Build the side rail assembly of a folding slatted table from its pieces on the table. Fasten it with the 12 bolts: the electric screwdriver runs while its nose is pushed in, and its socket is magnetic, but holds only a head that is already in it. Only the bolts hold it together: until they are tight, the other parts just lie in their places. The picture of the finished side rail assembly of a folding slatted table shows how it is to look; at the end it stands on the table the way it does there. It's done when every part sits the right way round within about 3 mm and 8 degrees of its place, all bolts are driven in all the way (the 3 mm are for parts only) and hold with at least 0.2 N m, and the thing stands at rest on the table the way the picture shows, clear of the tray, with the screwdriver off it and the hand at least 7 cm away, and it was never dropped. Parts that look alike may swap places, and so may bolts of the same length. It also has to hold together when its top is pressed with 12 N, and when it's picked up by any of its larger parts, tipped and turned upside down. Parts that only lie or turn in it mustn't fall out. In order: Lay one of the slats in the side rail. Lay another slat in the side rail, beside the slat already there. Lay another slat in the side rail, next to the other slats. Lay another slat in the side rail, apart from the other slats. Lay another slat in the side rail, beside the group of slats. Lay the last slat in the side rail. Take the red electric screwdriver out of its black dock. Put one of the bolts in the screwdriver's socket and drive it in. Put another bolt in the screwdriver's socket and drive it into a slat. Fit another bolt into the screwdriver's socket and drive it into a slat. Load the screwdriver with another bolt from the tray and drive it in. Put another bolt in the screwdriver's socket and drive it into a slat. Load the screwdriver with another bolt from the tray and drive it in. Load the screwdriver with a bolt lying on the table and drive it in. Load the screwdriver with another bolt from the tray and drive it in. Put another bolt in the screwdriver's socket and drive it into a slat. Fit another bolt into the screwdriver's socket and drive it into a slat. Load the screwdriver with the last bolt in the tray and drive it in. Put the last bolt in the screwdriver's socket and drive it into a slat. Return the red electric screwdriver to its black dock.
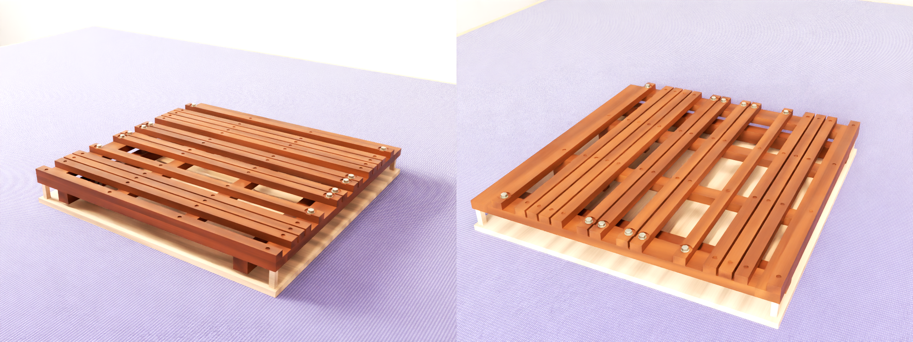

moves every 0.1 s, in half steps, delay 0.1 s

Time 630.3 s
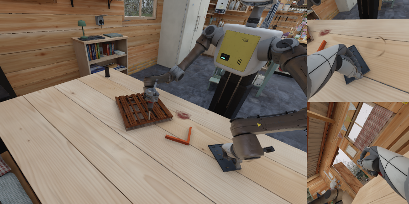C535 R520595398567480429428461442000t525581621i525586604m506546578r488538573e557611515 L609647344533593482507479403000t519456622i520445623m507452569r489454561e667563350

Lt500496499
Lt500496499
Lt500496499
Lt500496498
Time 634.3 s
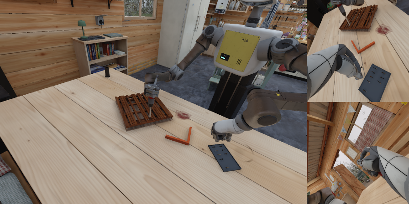C535 R519587398566475429426464443000t525581621i525586603m506546578r488538572e556611517 L588621357525596507592478467000t518456622i520445623m507452569r489454561e684551347

R505484496492500486500 L481478512511464513500t499496499
R506484494491498483500 L478478513511464513500t499496499
R509484493491498483500 L481480512511466513500t499496499
R510484494493500484500 L481482512512466514500t499496499
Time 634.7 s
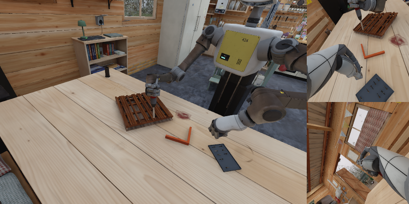C535 R520583397563464432423469445000t525581621i525586603m506546578r488538572e559612514 L583617359513597519599488492000t518456623i520445623m507452569r489454561e689551347

R510484494491500483500 L481484512512468514500t499496498
R509484493491498483500 L481486512512470514500t499496498
R507486492492498481500 L479488511512470514500t499496498
R507484492492498481500 L479490511515472514500t499496499
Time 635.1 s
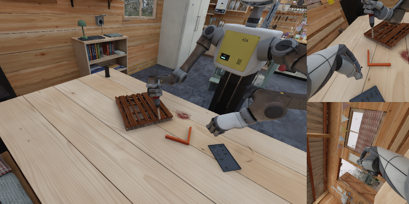C535 R521580395559452434420476446000t525581621i525586603m506546578r488538572e564614511 L578614362498596529599498515000t518456622i520445623m507452569r489454561e693553348

R509484493491498483500e513502482 L480492509515474514500t499496499
R508484495491500483500 L481494508513474513500t499496499
R508484495492500481500m500501496 L481496508512476514500t499496499
R508482495491498483500 L481498508512476514500t499496498
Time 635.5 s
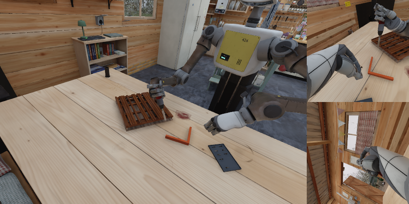C535 R522577393551440439417485446000t525581621i525586603m506546578r488538572e568616508 L572612363480591537593505537000t518456623i520445623m507452569r489454561e695562350

R506482494491498483500 L483498506513478513500t499496498
R506482494492498481500 L481500505513478513500t499496498
R504482498492498481500 L482502503513478513500t499496499
R504482498491498483500 L483504501513480513500t499496499
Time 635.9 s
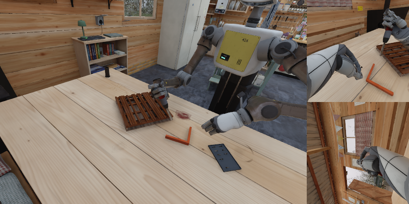C535 R523573391543430443417493445000t525581621i525586603m506546578r488538572e572616505 L568612364466584542585509552000t518456622i520445623m507452569r489454561e696573354

R504480498491498483500e505496487 L485504498512480514500t499496499
R504482498490498482500e497494493 L484506495512480514500t499496499
R503482499490498482500 L486508496513482513500t499496499
R503484499492498481500e501496491 L487510495515482514500t499496498
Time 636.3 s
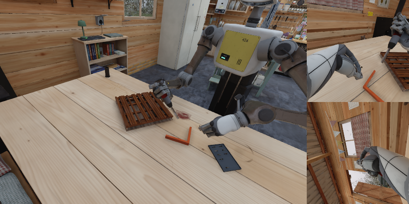C535 R523570391535422448417500444000t525581621i525586603m506546578r488538572e574616503 L564613363452576544576511565000t519456623i520445623m507452569r489454561e696585360

R507486497493498484500 L489508491512482514500t499496498i501506496
R512492496494498487500e510498487 L490508489512484514500t499496498
R517502494494498490500 L491506488512486512500t499496499
R519510495495498492500e513502489 L490504485512486512500t499496499
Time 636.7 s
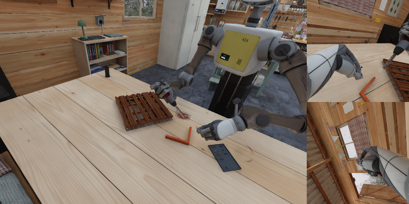C535 R524568389527416453418506443000t525581621i525586603m506546578r488538572e576616501 L561615360439566545566511574000t518457622i520445623m507452569r489454561e696595367

R519512495 L491504483510488511500t499496499
R518510497e503500495 L491502483507490509500t499496499
R513506498 L495496485504492505500t499496499
R508504502 L496494491502496504500t499496499
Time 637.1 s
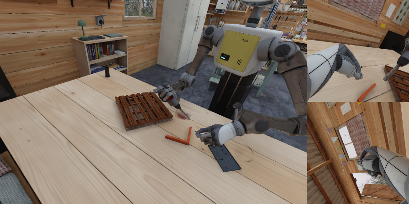C535 R528571388525415454419507442000t525581621i525586603m506546578r488538572e578617501 L558615356432559544559510580000t518457623i520445623m507452569r489454561e695600371

R505500503 L497492493501498503500t499496499
R503500502e494496499 L498492496t499495498
R503498502 L498494499t501494497i501503499
L500494500t501494497
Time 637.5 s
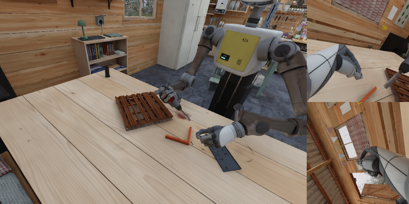C535 R529572388525415454419507442000t525581621i525586603m506546578r488538572e577617501 L558614354430557543558510581000t519456623i520446622m507452569r489454561e694600371

L500494500i500503499
Lt500495498
R502498501 Lt500495498
Lt500495498
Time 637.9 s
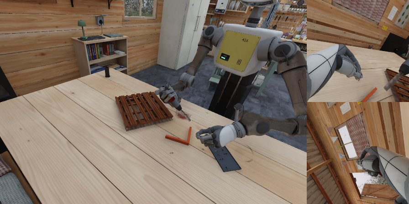C535 R529572388525415454419507442000t525581621i525586603m506546578r488538572e578617501 L557614354430557543558510581000t519455622i520446622m507452569r489454561e694600370

R501496503 Lt500495498
Lt500495498
Lt500495498
R502496504 Lt500495498
Lt500495498
Lt500495498
Lt500495498
Lt500495498
Lt500495498
Lt500495498
Lt500495498
Lt500495498
Lt500495498
Lt500495498
Lt500495498
Lt500495498
Lt500495498
Lt500495498
Lt500495498
Lt500495498
Lt500495498
Lt500495498
Lt500495498
Lt500495498
Lt500495498
Lt500495498
Lt500495498
Lt500495498
Lt500495498
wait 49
R490486508 L510504499
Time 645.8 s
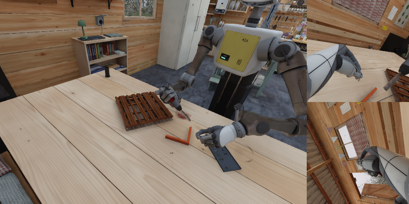C535 R529572388525415454419507442000t525581621i525586603m506546578r488538572e578617501 L557614354430557543558510581000t519455622i520446622m507452569r489454561e694600370

R477474514 L519514495t500496498i500502499
R465464523503500507500 L523522493498500496500t500495498i500503499e517486491
R460460532505498515500e454486522 L521528492493502489500t500496498i500502499
R457468544509498524500e454488531 L504528493490504482500t500495498i500503499m500500501r500500501
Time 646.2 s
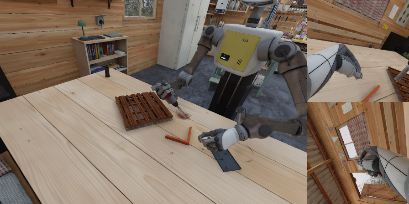C535 R524567390528416453418505442000t525581621i525586603m506546578r488538572e573616503 L561618352432559542558510581000t519455622i520446623m507452569r489454561e697599370

R463478555510498529500e451490543 L485526494486506477500t500495498
R470488561511496532500 L473524495482506475500t500497498i500502499m500500502r500501502
R477494566513496533500 L467520497482506475500t500499499i500499500m500501505r500502505
R482496569512496535500e458488559 L466518498483506474500t499504500i499494501r500501506
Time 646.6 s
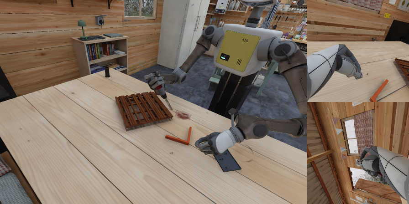C535 R516564403548430447421491440000t525581621i525586603m506546578r488538572e559613517 L557625350446575537564508577000t519455622i520445622m507453571r489455564e689592364

R485496568512496535500e472492546 L466518498481506473500t500501500i500497501m499500508r500501506
R486498566512496535500 L466518498480506474500t499503500i499496501r500501505
R485502568512496535500 L466518498482506475500m500500505
R485502568512496535500 L468520499482506475500m500500502
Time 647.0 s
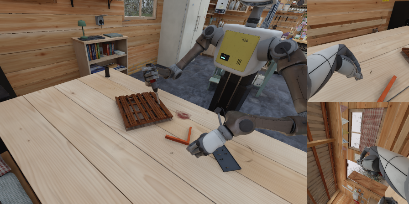C535 R514566416565449443426477436000t525581621i525586603m506546578r488538572e553611529 L551630348463588529568505573000t518459622i519440624m507453579r489457571e676588360

R485500568512496535500 L469524500482506475500
R484498565511496532500 L478528501484504476500
R483498560509496531500 L487530502486504480500
R487498546506496522500 L493524503491502488500
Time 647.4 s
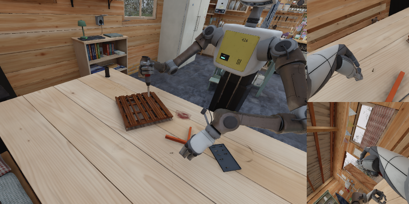C535 R510567430576471442435466432000t525581621i525586603m506546578r488538572e546606540 L546637348480596520572500570000t518459622i519439624m507453580r489457571e664586360

R493496531503498511500 L499518502
R497496517501498505500 L502512501
R498496511 L503508499
R500496507 L502504501
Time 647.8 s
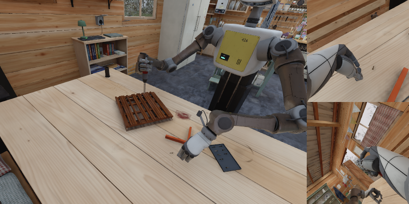C535 R509567434578475442437464431000t525581621i525586603m506546578r488538572e545605542 L546640348482597519572500570000t518459622i519439624m507453580r489457571e663587361

R500498507501500503500 L501502503
L501500503
R502496504 L502500501
hold
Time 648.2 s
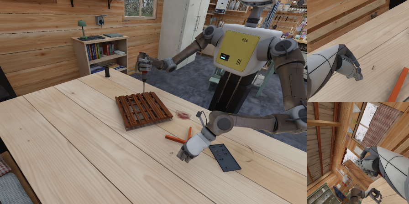C535 R508567435578476442438463431000t525581621i525586603m506546578r488538572e545605543 L546641348482597519572500570000t518459622i519439624m507453580r489457571e663587362

hold
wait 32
L508498502500504500500
L524498503500512500500
L537498501498520499500
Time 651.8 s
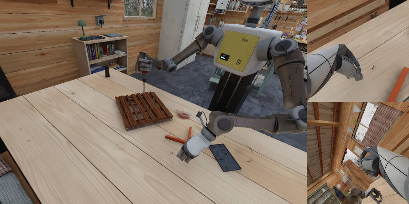C535 R508567435578476442438463431000t525581621i525586603m506546578r488538572e545605543 L547641348482597519573500568000t518459622i519439624m507453580r489457571e665587361

L539498500499528497500
L535496500502536497500
L532494501502540497500
L531494502500540496500
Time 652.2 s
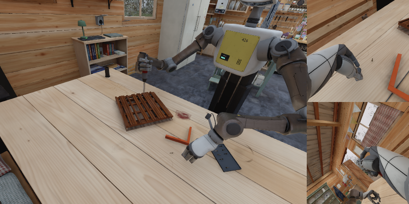C535 R509567435578476442438463431000t525581621i525586603m506546578r488538572e545605543 L554641348489597522586499550000t518459622i519439624m507453580r489457571e671579356

L529494501500540496500
L529494501502540497500
L529494501502540497500
L531492502500540496500
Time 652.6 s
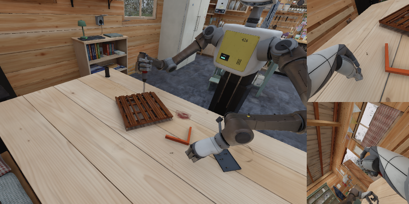C535 R509567435578476442438463431000t525581621i525586603m506546578r488538572e545605543 L561641348498597524597496523000t518459622i519439624m507453580r489457571e673570352

L531492502500540496500
L528492503502540497500
L528490503502540497500
L530492504500540496500
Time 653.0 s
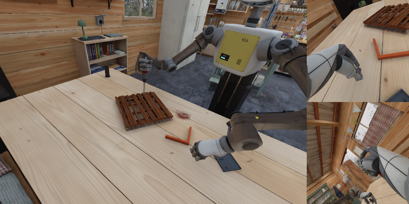C535 R509567435578476442438463431000t525581621i525586603m506546578r488538572e545605543 L567640349507597523600494494000t518459622i519439624m507453580r489457571e672566350

L530492504501540494500
L528492503501540494500
L527492505500540496500
L529494506500540496500
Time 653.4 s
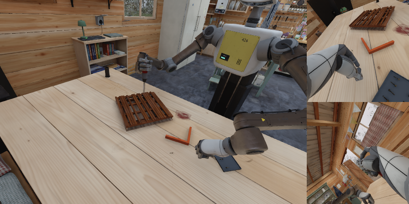C535 R509567435578476442438463431000t525581621i525586603m506546578r488538572e545605543 L573640349516597521595491470000t518459622i519439624m507453580r489457571e670565350

L530494504500540496500
L530492504500540496500e471494501
L530492504501540494500
L529492506501540494500
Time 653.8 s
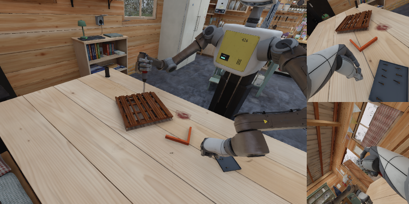C535 R509567435578476442438463431000t525581621i525586603m506546578r488538572e545605543 L580639349524596514580489441000t518459622i519439624m507453580r489457571e667563350

L531494507500540496500
L532496505500540496500
L530500504500540496500
L529504506501540494500
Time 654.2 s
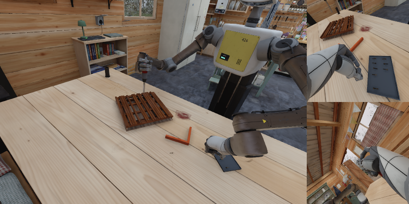C535 R509567435578476442438463431000t525581621i525586603m506546578r488538572e545605543 L587638350530595506559487421000t518459622i519439624m507453580r489457571e664563350

R501498503 L526508506501540494500
L525516505500538496500
L520526505500538496500
L516532505500532496500
